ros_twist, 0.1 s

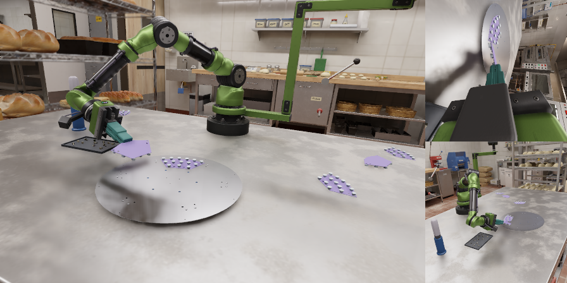R 443 -128 57, 19 90 -38, 6 38 92, 0. Camera 933 319 263, -88 -36 -30, -39 92 5

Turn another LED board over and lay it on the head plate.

twist: {linear: {x: -0.080, y: -0.063, z: 0.027}, angular: {x: -0.18, y: -0.68, z: 0.30}}
gripper: {position: 0.003}
